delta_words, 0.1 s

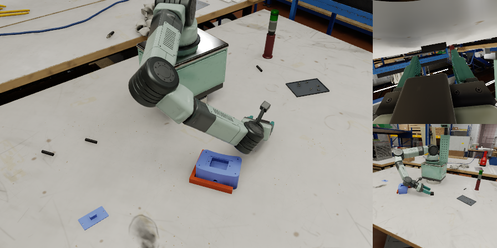R 260 782 925, 37 44 82, -91 0 42, 64. Camera 816, 0 65 76, 100 0 0

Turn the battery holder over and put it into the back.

R right 5 down 6 away 11
